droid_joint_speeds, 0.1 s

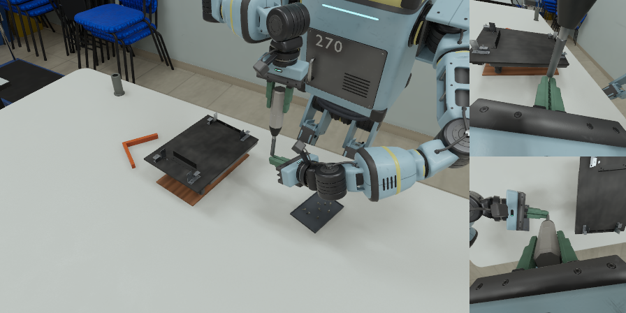R joints 109 11 -82 86 -86 98 65, 461 2 346, 0 1 -100, 18 -98 -1, 34. L joints 73 31 -82 76 -41 56 -92, 463 15 164, -23 -90 -37, -97 25 0, 2. Torso joints 491. Base. Camera 1107 371 826, -59 -46 -67, -63 77 3

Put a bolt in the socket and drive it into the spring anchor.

[0.00, 0.00, 0.00, 0.01, -0.01, 0.01, -0.21, 0.99, 0.00, 0.00, 0.00, 0.00, 0.00, 0.00, 0.00, 1.00, 0.000, 0.000, 0.000, 0.00]
